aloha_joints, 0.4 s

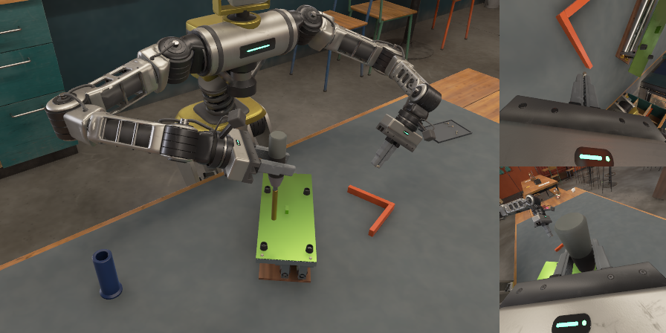R joints 66 77 -61 105 -40 45 -59, 483 -225 284, 42 84 -34, 90 -44 0, 33. L joints 50 53 -54 98 -79 78 3, 425 175 83, -10 -59 -80, -48 -68 56, 2. Torso joints 357. Base. Camera 998 -710 785, -64 50 -59, 61 79 1
[0.865, 0.933, -0.945, 1.706, -1.382, 1.368, 0.055, 0.02, 1.145, 1.348, -1.068, 1.827, -0.699, 0.789, -1.025, 0.30, 0.357, 0.000, 0.000, 0.000]

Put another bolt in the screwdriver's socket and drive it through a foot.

[0.862, 0.736, -0.960, 1.721, -1.470, 1.226, -0.062, 0.00, 1.145, 1.349, -1.067, 1.828, -0.698, 0.790, -1.025, 0.21, 0.357, 0.000, 0.000, 0.000]
